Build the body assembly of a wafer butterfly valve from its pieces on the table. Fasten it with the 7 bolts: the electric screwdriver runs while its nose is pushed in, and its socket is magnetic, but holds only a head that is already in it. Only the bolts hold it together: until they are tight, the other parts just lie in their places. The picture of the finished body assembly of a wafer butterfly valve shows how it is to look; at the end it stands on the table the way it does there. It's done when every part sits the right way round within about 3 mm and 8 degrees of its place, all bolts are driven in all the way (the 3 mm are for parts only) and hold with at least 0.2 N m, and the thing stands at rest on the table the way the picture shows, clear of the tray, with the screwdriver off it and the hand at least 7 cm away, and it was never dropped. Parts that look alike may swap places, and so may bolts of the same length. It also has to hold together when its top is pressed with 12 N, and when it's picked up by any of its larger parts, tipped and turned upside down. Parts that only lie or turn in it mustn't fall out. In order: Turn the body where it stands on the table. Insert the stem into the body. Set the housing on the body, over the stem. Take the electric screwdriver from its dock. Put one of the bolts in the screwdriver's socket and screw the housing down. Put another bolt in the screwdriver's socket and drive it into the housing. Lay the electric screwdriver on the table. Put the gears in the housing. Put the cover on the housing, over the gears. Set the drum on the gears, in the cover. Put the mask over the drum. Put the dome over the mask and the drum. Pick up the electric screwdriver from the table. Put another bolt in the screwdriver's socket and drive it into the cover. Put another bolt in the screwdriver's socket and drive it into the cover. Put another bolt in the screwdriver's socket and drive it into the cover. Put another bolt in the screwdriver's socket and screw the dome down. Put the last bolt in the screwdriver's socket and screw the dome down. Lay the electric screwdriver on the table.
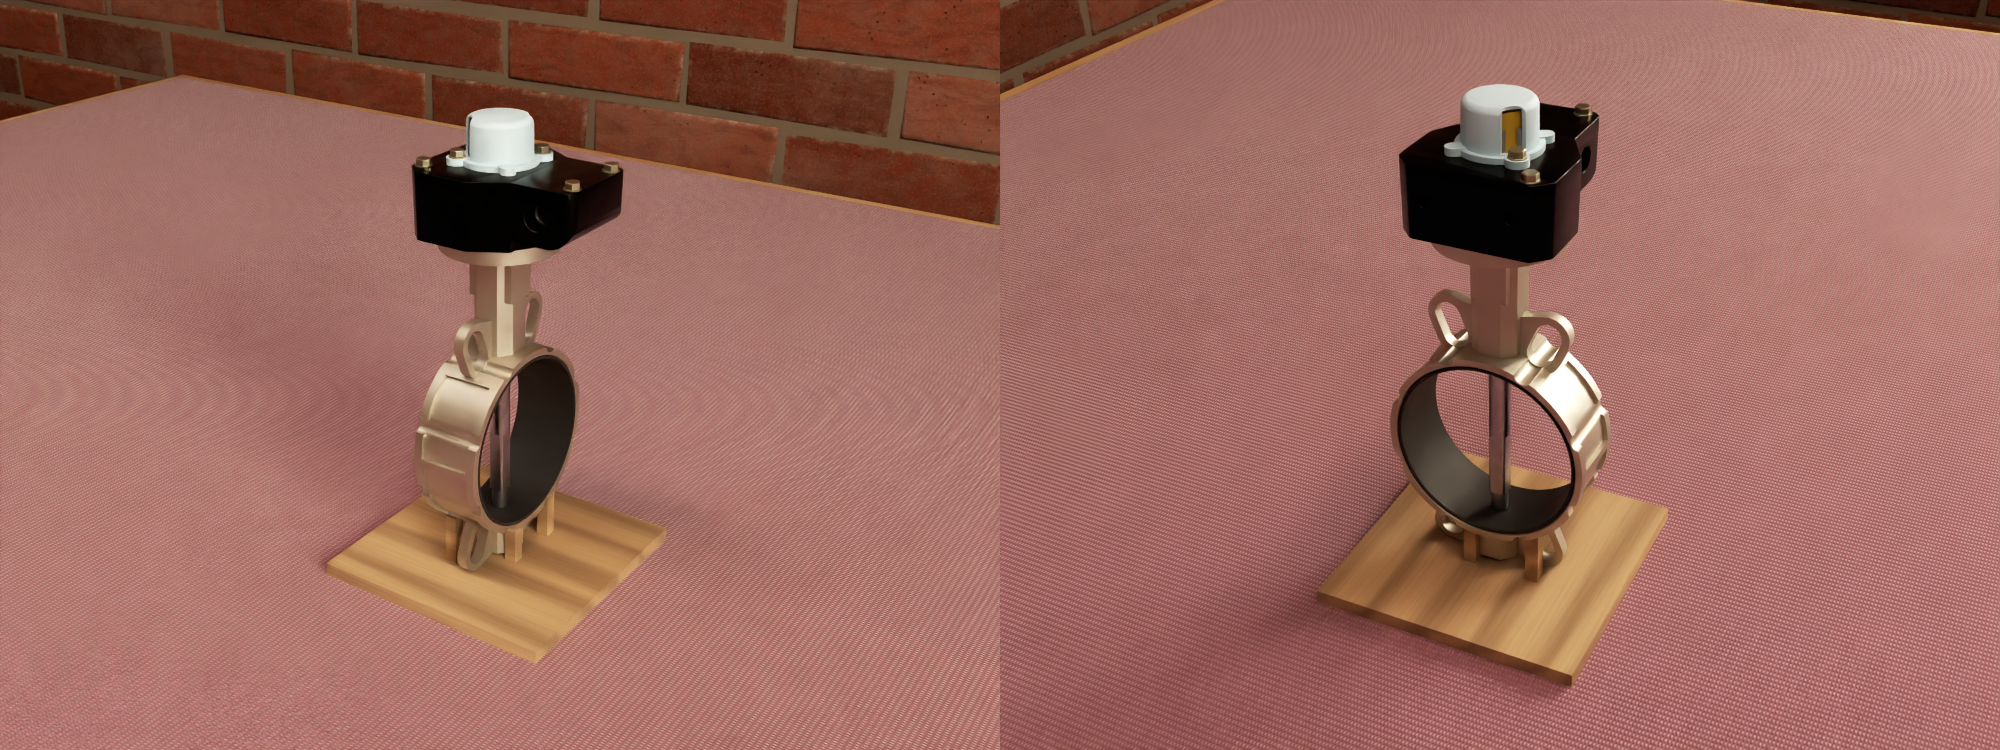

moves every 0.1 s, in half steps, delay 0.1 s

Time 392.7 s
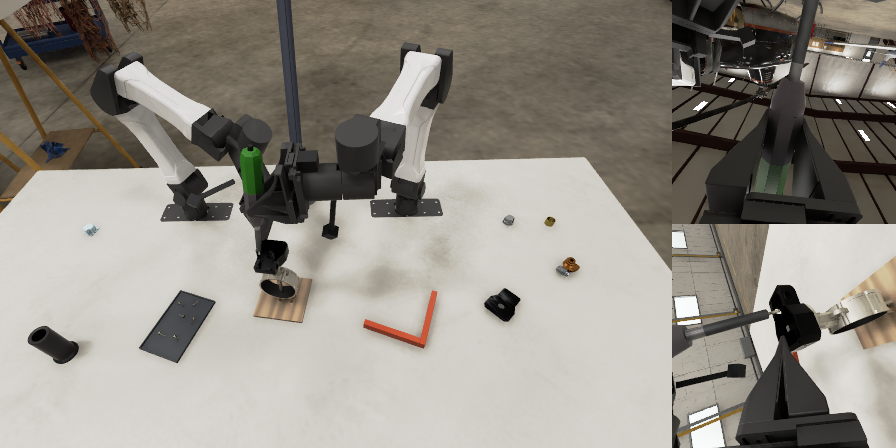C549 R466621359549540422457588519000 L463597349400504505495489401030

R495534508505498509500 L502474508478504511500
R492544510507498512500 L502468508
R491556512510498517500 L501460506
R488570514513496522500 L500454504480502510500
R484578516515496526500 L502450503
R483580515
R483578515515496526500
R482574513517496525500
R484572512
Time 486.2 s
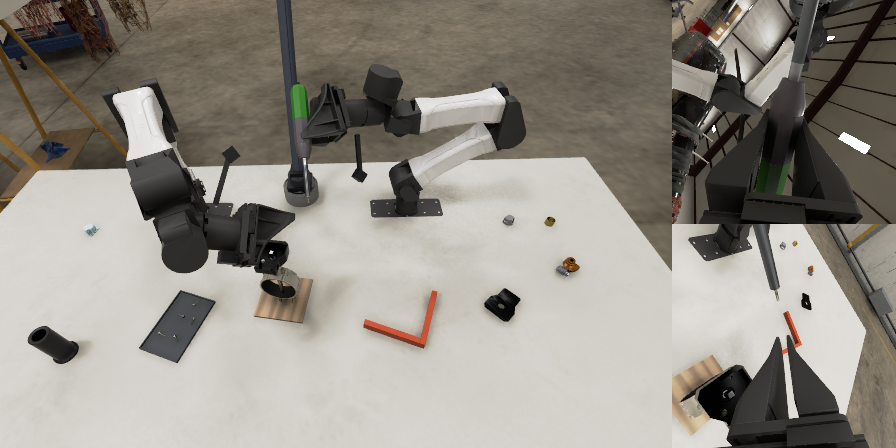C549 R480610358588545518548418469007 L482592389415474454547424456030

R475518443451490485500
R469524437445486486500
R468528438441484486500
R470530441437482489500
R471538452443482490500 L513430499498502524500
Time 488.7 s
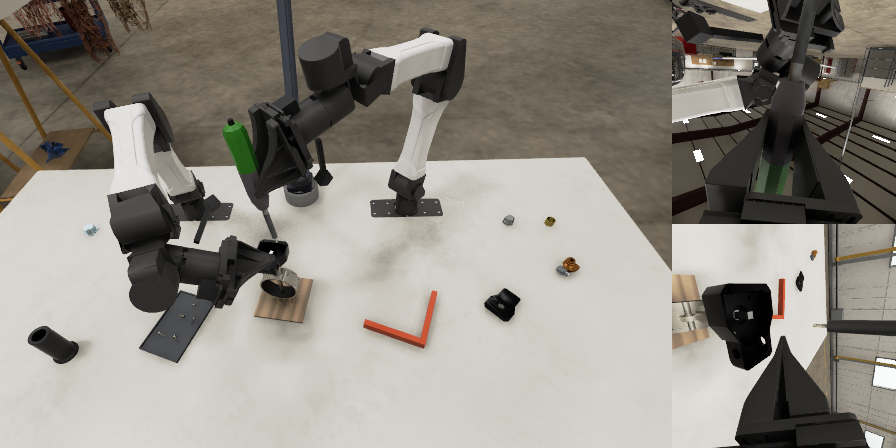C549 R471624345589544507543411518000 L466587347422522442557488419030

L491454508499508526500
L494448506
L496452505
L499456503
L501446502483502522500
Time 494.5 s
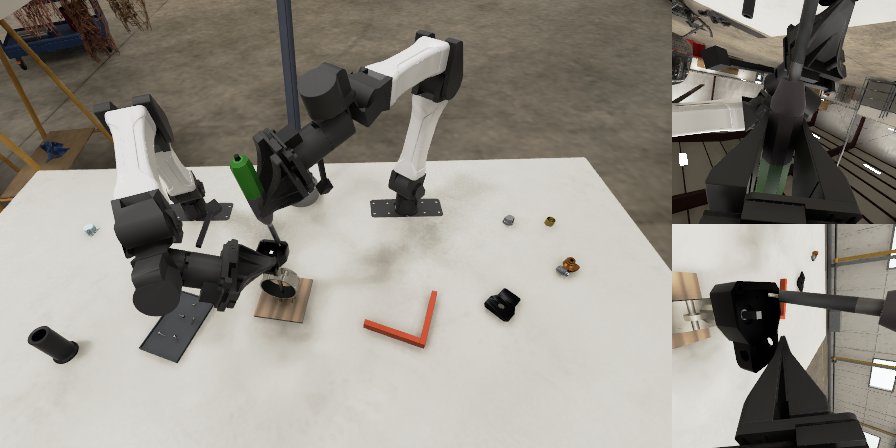C549 R472627345590544507541411520000 L465599349420529448555501416030

R498526504499498505500 L501426495
R497534502499500510500
R494544501501502513500 L499420494477500523500
R492554498500502516500 L494420494477500521500
R492556498501504518500
R492556498 L494422494479500520500
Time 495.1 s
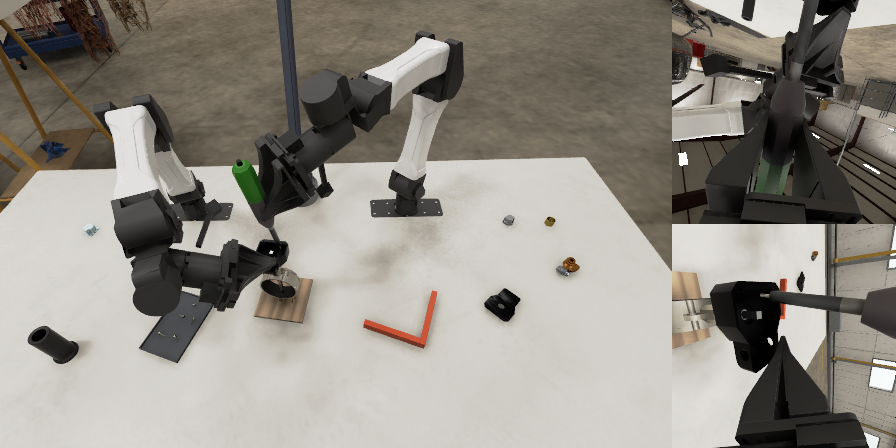C549 R471627345590544508542411520000 L465601349420529448554501416030

R490554494501506518500
R486552492502508520500 L494422494
R485550490
hold
R487550489502508520500
R488550491
hold
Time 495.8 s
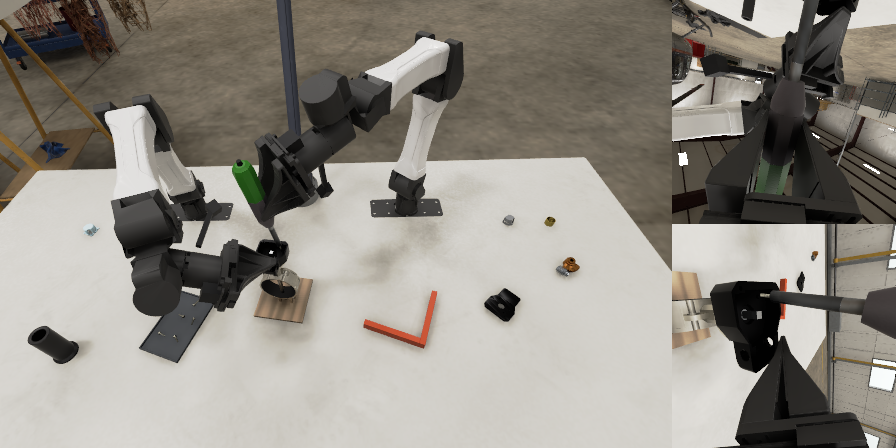C549 R471627345589544507542412520000 L465601349420529448554501416030

hold
hold
hold
hold
hold
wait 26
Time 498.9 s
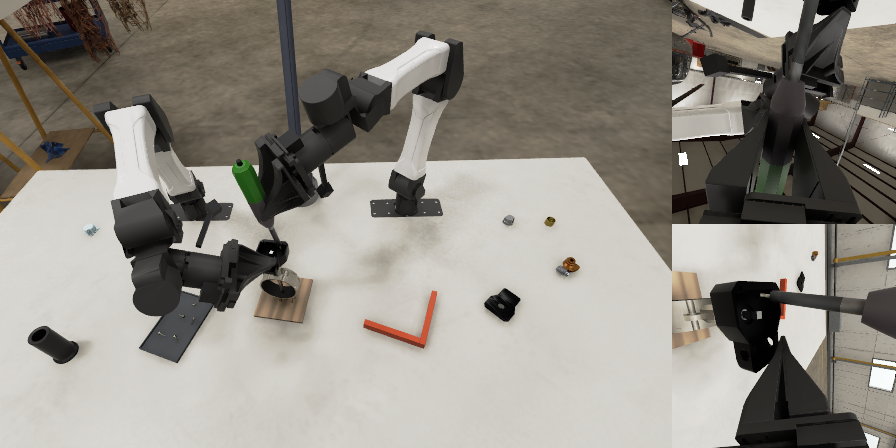C549 R471627345589544507542412520000 L465601349420529448554501416030

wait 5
L493426492
L492436491478502518500
L492442491
L492444491
L492448491480502517500
L493454492482502513500
L493460492484502512500
L494470494487502510500
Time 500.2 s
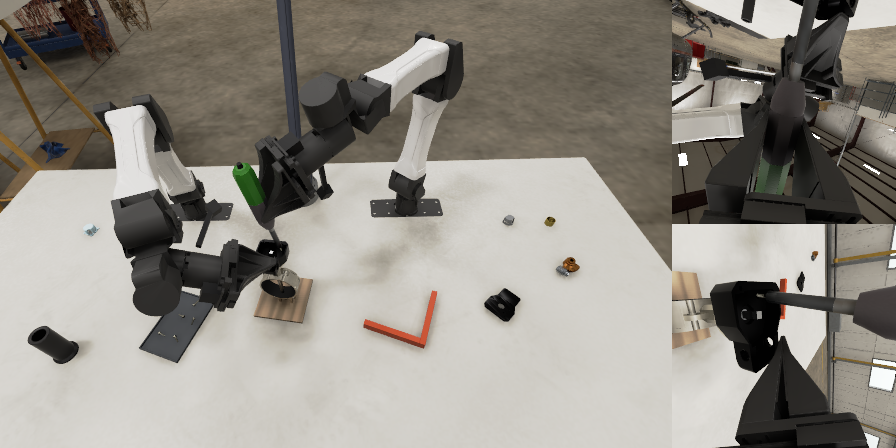C549 R471627345589544507542412520000 L465602349420530448554501416030

L494476494489500509500
hold
hold
hold
hold
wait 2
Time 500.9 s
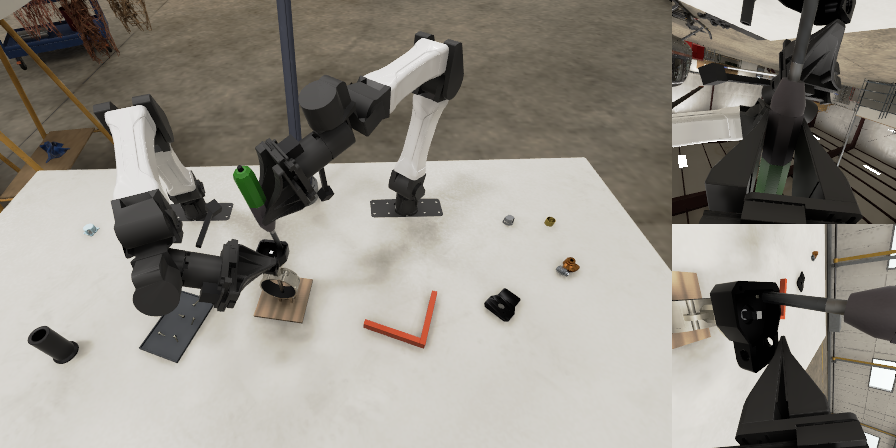C549 R471627345589544507542412520000 L465604349420531448554501416030

hold
hold
hold
hold
hold
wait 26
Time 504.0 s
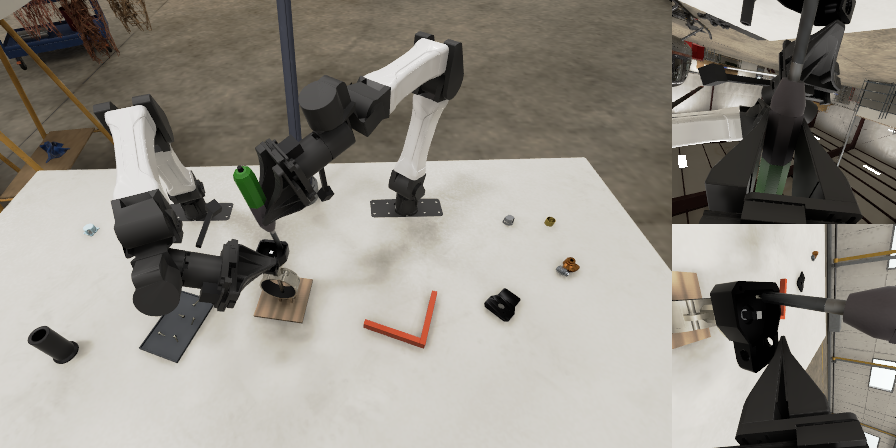C549 R471627345589544507542412520000 L465604349420531448554501416030

hold
hold
L496464493
L500464496
L503462498486498511500
L504462502485498514500
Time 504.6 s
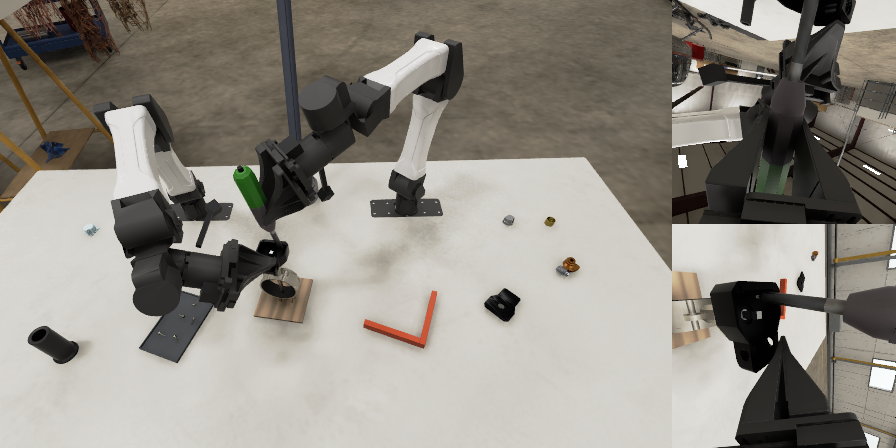C549 R471627345589544507542412520000 L465604349420531448554501416030

L504464507483498515500
L506462510481498516500
L507464512480498517500
L509468511480498517500
L510472513479500515500
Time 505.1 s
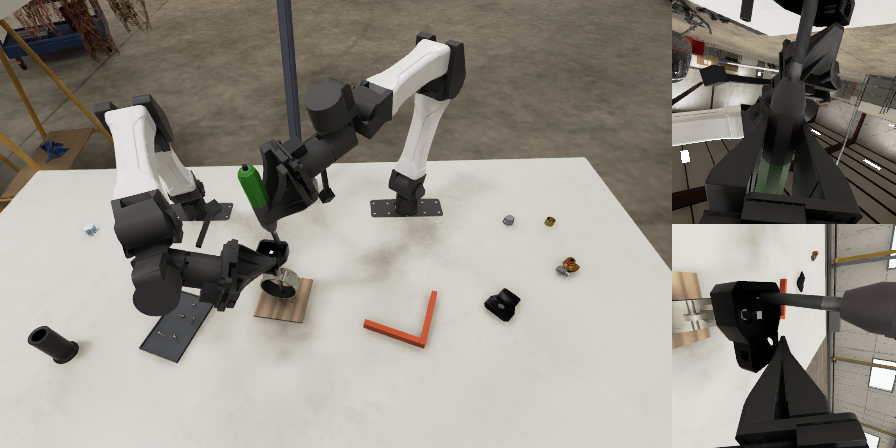C549 R471627345589544507542412520000 L466604350419527447555500416030

L512476512480500514500
L512480512482500513500
L511484510484500512500
L511488510
L511506510492500502500
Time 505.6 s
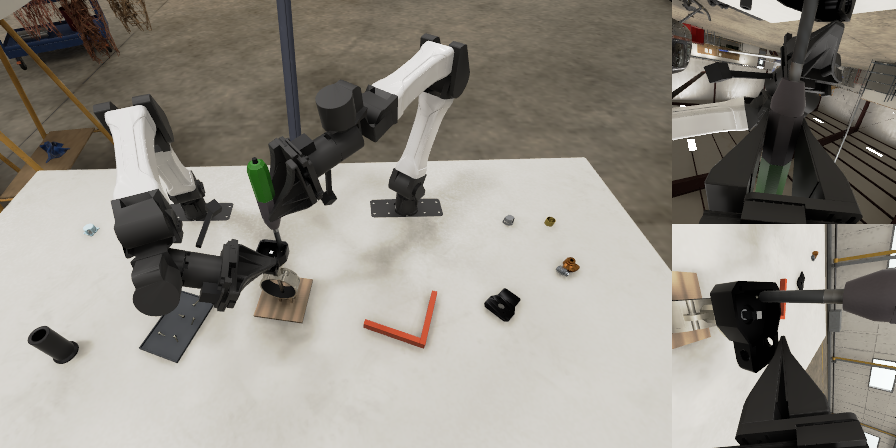C549 R471627345589544507542412520000 L468604352418519446555498416030

L512528512501498495500
L513552513509498488500
L516574516515498482500
L520594518522498475500
L525616522528498469500
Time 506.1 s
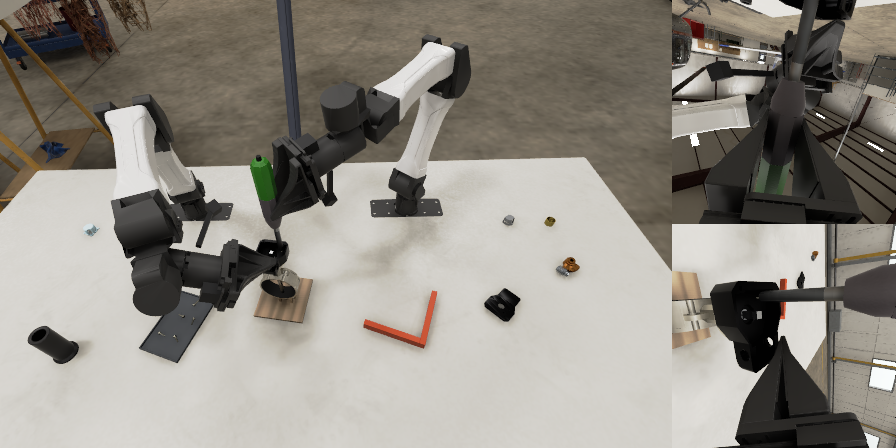C549 R471627345589544507542412520000 L468604352418517446555497416030

L530636526534498463500
L536656532540498458500
L541674538546498452500
L547690544551498449500
L548694546552498446500
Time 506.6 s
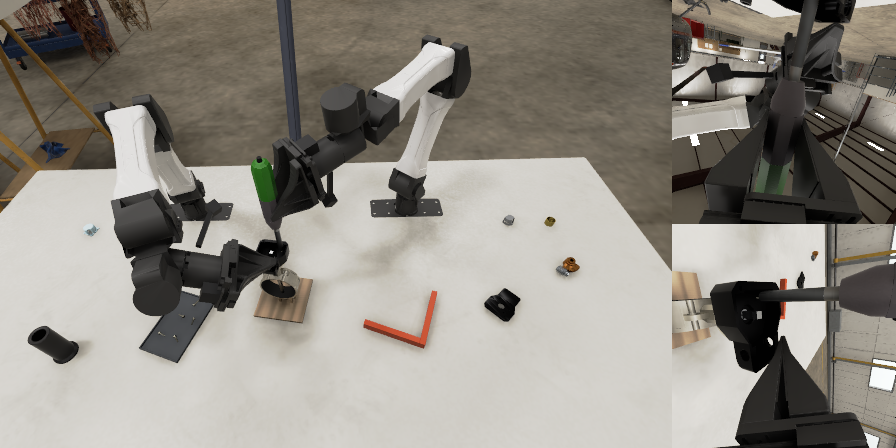C549 R471627345589544507542412520000 L468605353418517446555497416030

L548692546
hold
L547688544
hold
L547688544
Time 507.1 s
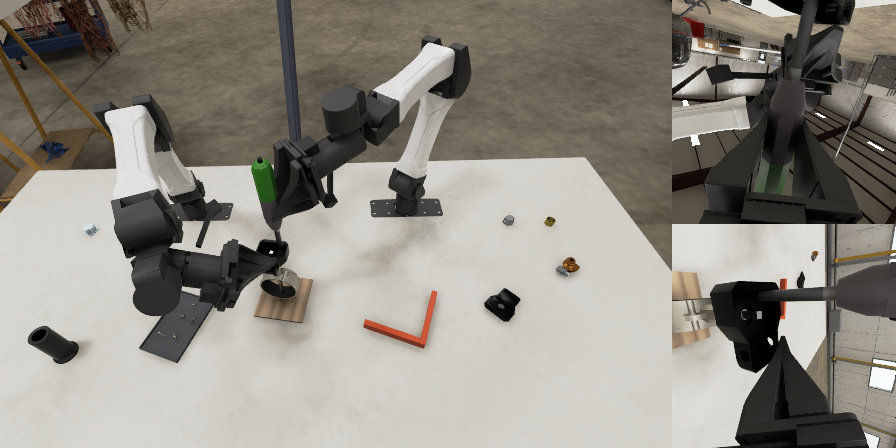C549 R471627345589544507542412520000 L468606353418518446554497416030

hold
L547688544
hold
L547688544
hold
